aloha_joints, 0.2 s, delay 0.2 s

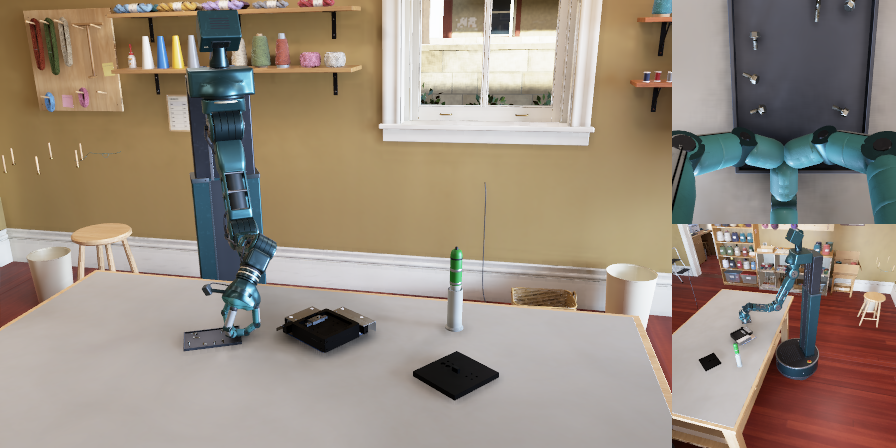R joints -5 22 85 -37 -74 -148, 554 -59 768, -1 -25 -97, -85 52 -13, 0, tips 0 -9 137, 8 4 137, -6 4 135. Torso joints 612. Base. Camera 2071 -161 1548, -92 24 -30, 26 97 -3
[-0.086, 0.376, 1.484, -0.638, -1.289, -2.577, 0.00, 0.000, -0.009, 0.137, 0.008, 0.004, 0.137, -0.006, 0.004, 0.135, 0.612, 0.000, 0.000, 0.000]

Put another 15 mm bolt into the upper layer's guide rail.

[-0.079, 0.375, 1.505, -0.606, -1.299, -2.581, 0.00, 0.000, -0.005, 0.134, 0.003, 0.002, 0.133, -0.004, 0.002, 0.133, 0.612, 0.000, 0.000, 0.000]
